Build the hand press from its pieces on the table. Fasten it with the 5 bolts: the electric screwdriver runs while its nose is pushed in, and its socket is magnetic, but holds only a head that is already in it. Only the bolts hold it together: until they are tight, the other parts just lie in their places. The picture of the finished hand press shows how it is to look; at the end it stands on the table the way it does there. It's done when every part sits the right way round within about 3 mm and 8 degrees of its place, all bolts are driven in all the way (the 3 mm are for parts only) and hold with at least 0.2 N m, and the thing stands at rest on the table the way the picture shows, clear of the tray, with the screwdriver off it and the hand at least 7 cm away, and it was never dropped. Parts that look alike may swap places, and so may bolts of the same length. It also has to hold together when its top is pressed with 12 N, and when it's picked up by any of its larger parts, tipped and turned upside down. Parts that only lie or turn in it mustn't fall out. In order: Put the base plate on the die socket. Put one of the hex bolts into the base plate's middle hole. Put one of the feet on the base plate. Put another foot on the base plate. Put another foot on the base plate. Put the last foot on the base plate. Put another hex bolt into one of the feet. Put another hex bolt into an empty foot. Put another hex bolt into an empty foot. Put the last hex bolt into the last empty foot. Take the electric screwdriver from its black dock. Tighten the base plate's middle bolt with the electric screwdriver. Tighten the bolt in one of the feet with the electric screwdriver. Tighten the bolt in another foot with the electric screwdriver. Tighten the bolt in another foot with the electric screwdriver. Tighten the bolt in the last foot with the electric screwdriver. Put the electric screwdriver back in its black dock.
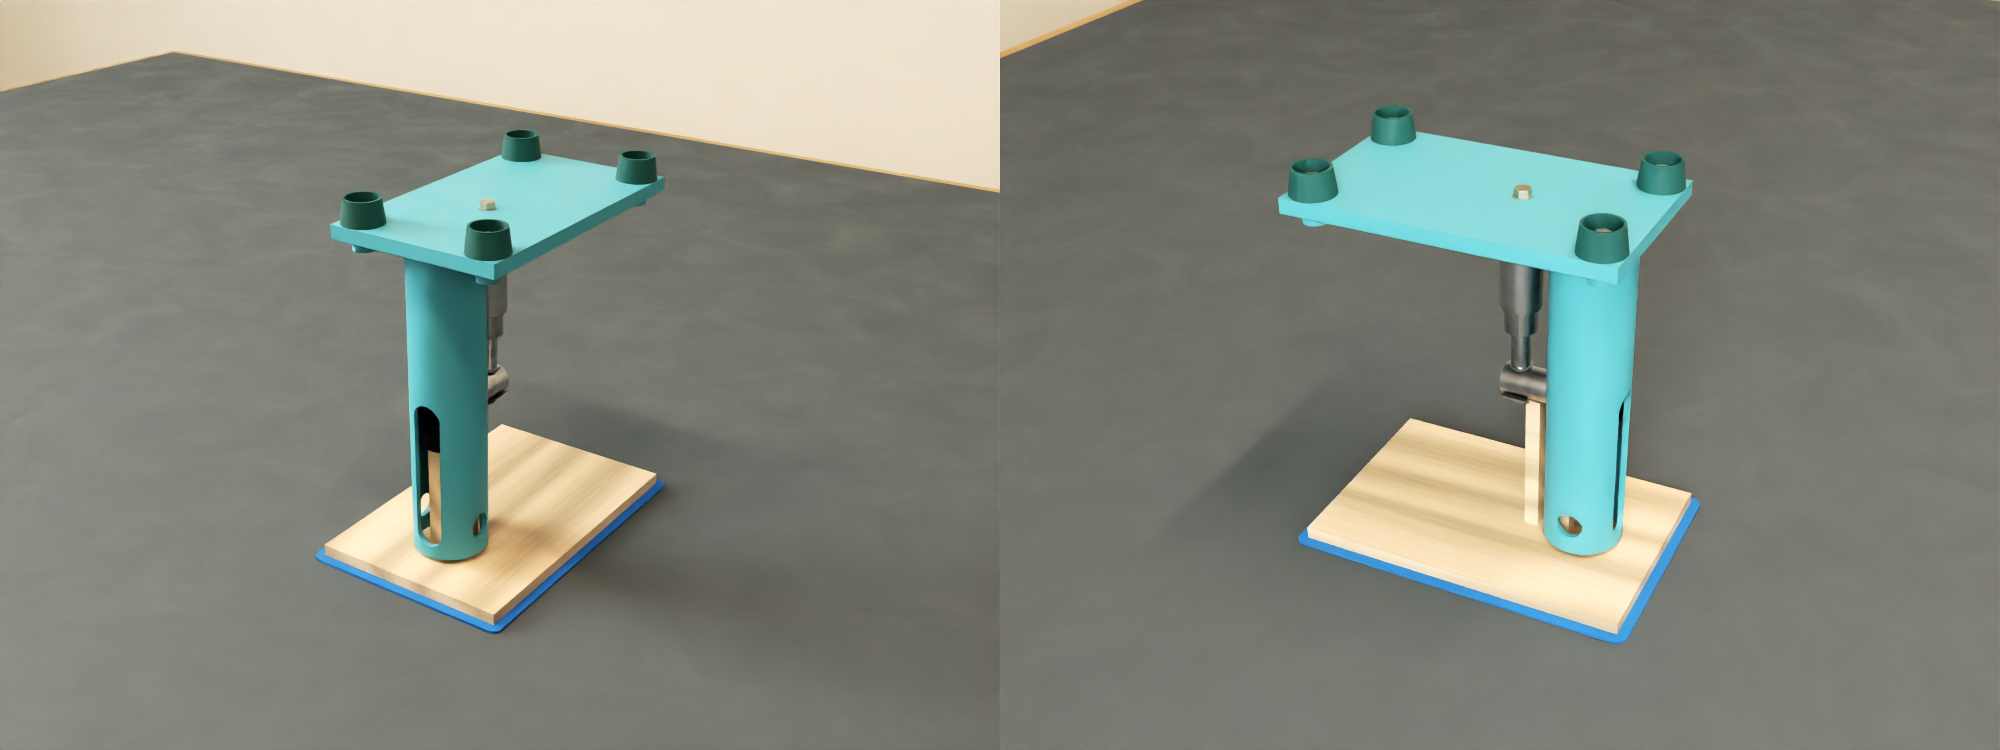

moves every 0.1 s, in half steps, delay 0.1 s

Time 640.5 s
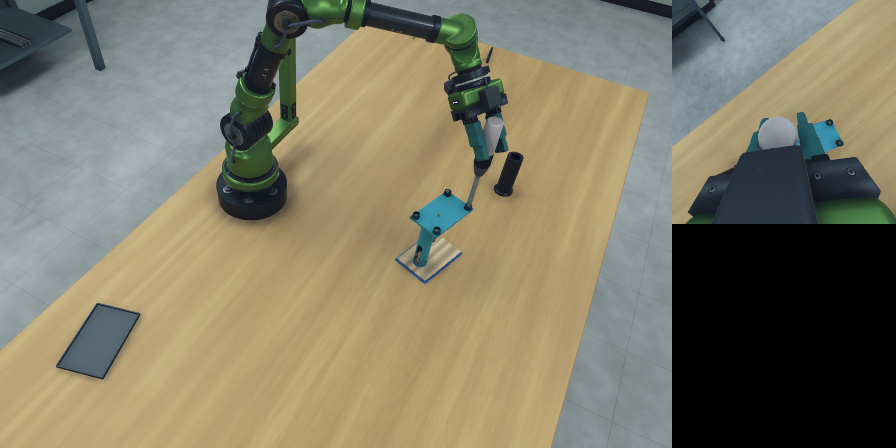C548 R582666451535576445414502448037e484615483

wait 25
R500504498
R500494498
R500482500
R500472500
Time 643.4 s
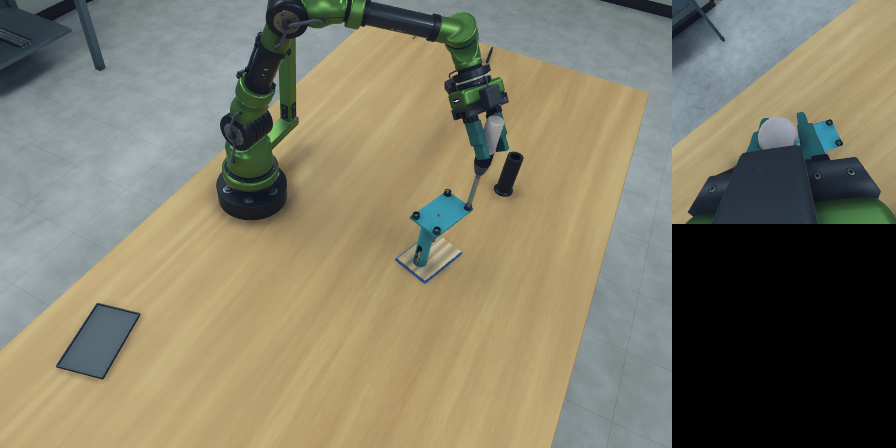C548 R582666451535576446414503448037e484615483

R498462502
R493476507
R488490514
R477498525
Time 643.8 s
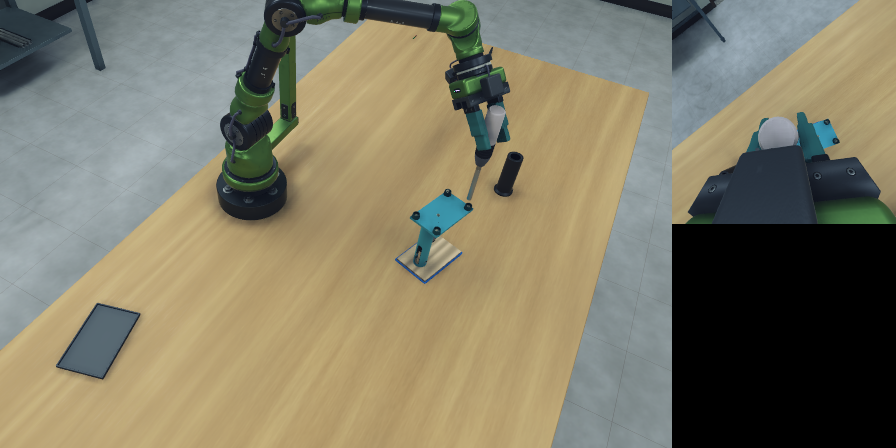C548 R580660453535576446414503448037e482614485

R468500534
R464500539498500500500
R466502534
R479508523
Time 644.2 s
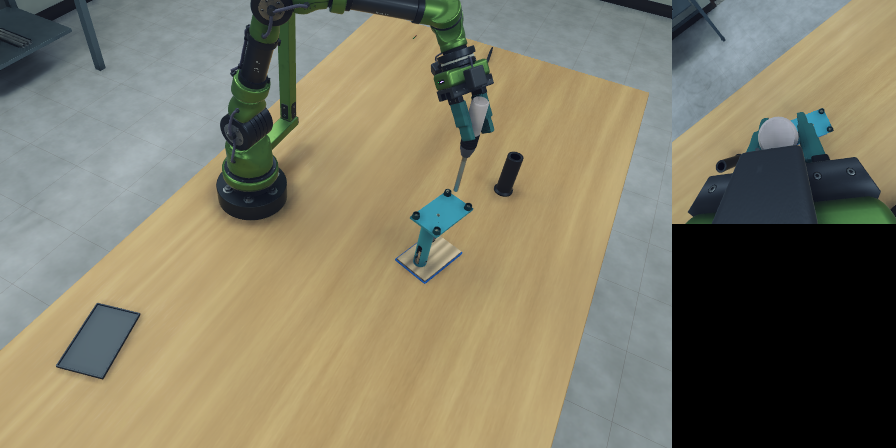C548 R573661460535576445414502448037e475611490

R491510509
R496506502
hold
hold
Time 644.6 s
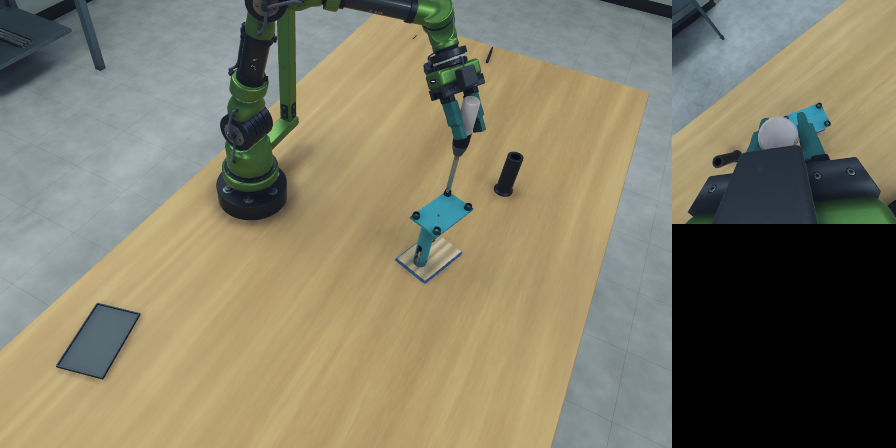C548 R572662461535576445414502448037e474611490

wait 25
R500500502
R500502502
R500504502
R500504502
R498504502
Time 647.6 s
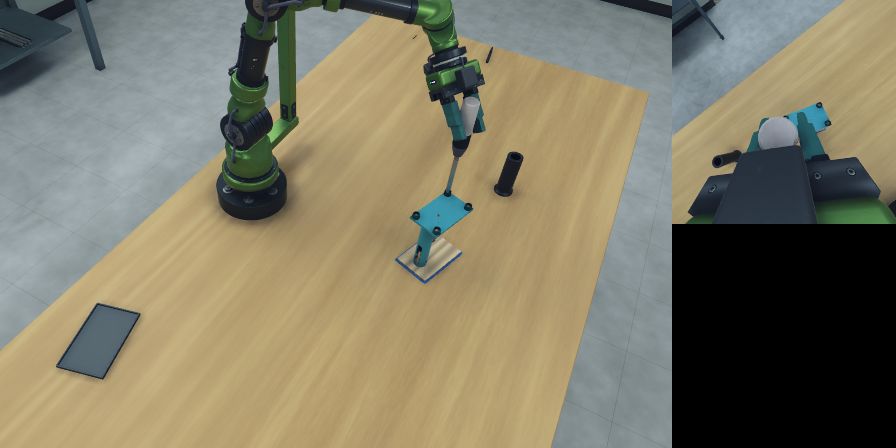C548 R572663462535576445414502448037e474611490

R498504500
R500504500
R500504500
R498506500
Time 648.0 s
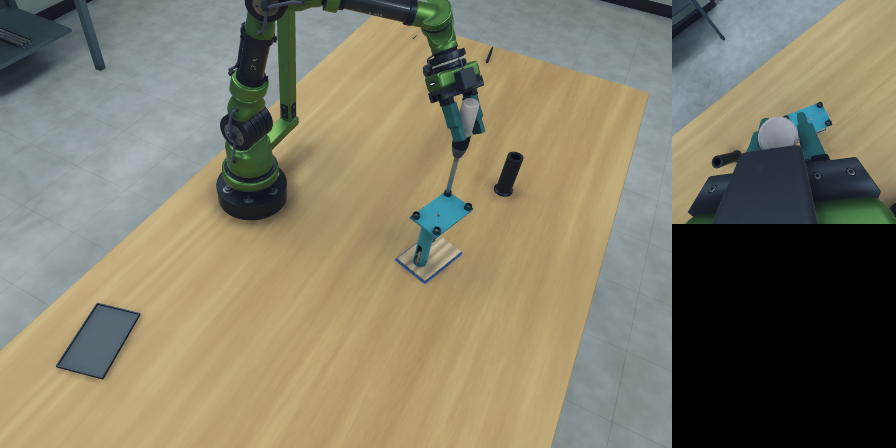C548 R572664462536576445414503448037e474611490

R498508500
R500510500
R500512500
hold
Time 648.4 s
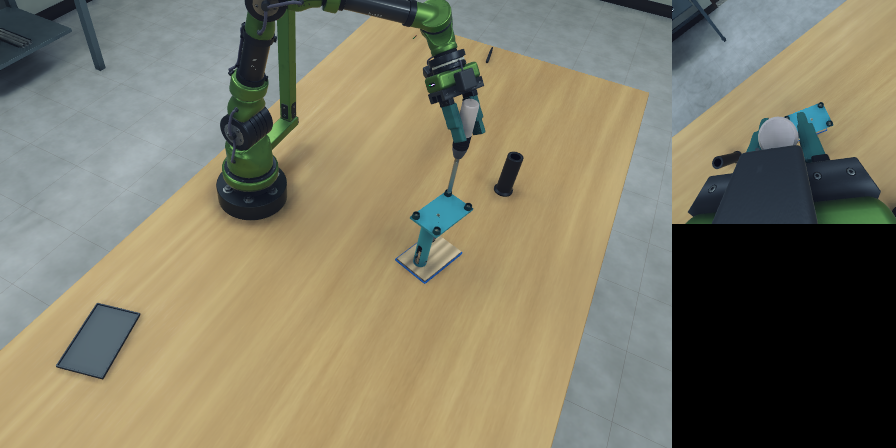C548 R572665462536575445414503448037e474611490

R498510500
R498510500
hold
hold
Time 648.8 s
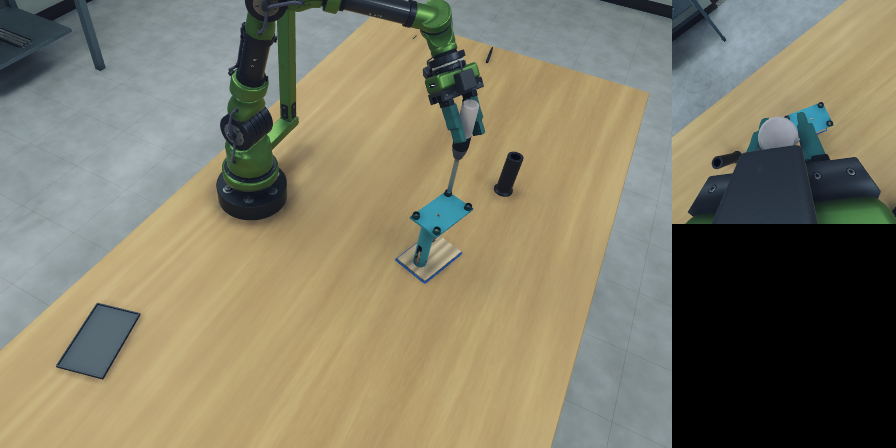C548 R572665462536575445414503448037e474611490

R498510500
hold
hold
R498512500
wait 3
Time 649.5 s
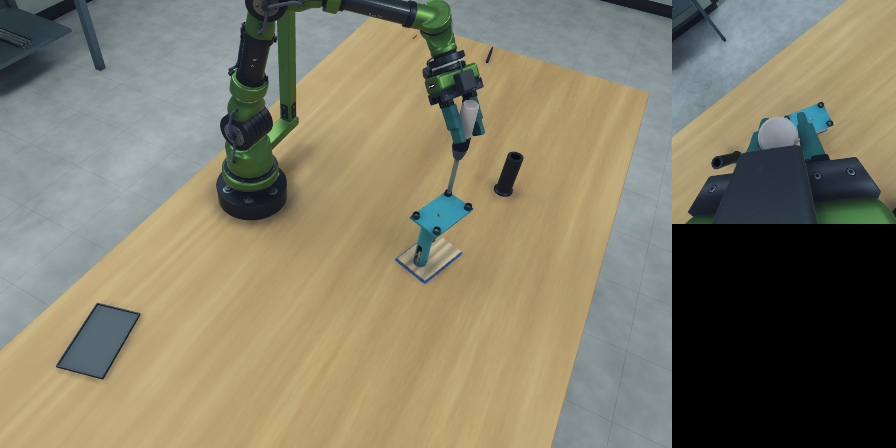C548 R572665462536575445415503448037e474611490

R498512500
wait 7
R498514500
hold
hold
hold
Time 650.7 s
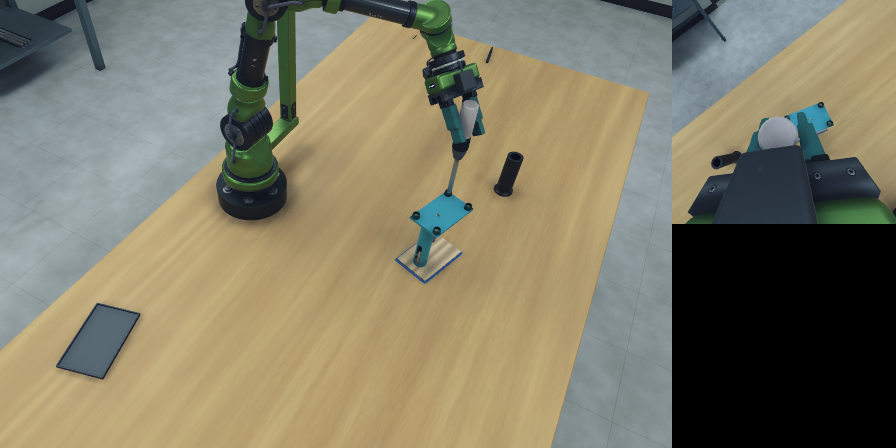C548 R572665462536575445415503448037e474611490

hold
hold
R500514500
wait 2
R498516500
